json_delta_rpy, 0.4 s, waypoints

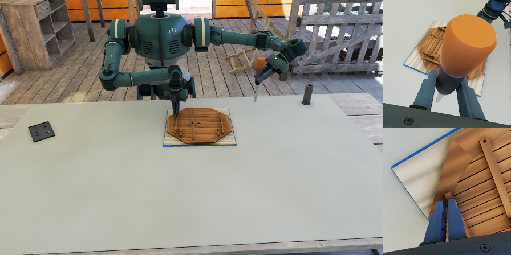R 324 66 40, 0 -1 -100, 29 96 -1, 5. L 406 442 247, 13 -79 -60, -99 -17 1, 29. Base. Camera 1610 95 793, -83 3 -55, 5 100 -1

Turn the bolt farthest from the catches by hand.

{"right": {"position": {"x": 0.0, "y": -0.2, "z": 0.0}, "rotation": {"roll": 0.0, "pitch": 0.0, "yaw": 0.1}, "grip": 0.04}, "left": {"position": {"x": -0.2, "y": 0.0, "z": 0.8}, "rotation": {"roll": -0.1, "pitch": 0.0, "yaw": 0.0}, "grip": 0.00}}
